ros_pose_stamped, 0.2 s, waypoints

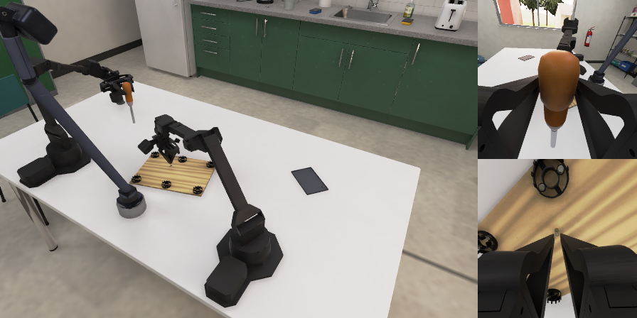R 256 38 798, 0 0 -100, -29 -96 0, 8. L 334 296 1024, -20 -97 -15, -98 20 2, 37. Camera -491 -757 1633, 68 40 -62, 52 -86 0
right_pose: {position: {x: 0.2557, y: 0.0380, z: 0.7983}, orientation: {x: -0.989, y: 0.146, z: -0.001, w: 0.002}}
right_gripper: {position: 0.0079}
left_pose: {position: {x: 0.3342, y: 0.2959, z: 1.0241}, orientation: {x: 0.486, y: -0.584, z: 0.407, w: 0.508}}
left_gripper: {position: 0.0366}

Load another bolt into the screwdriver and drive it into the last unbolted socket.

right_pose: {position: {x: 0.2540, y: 0.0380, z: 0.7952}, orientation: {x: -0.991, y: 0.132, z: -0.001, w: 0.000}}
left_pose: {position: {x: 0.3342, y: 0.2959, z: 1.0243}, orientation: {x: 0.486, y: -0.584, z: 0.407, w: 0.508}}
left_gripper: {position: 0.0316}
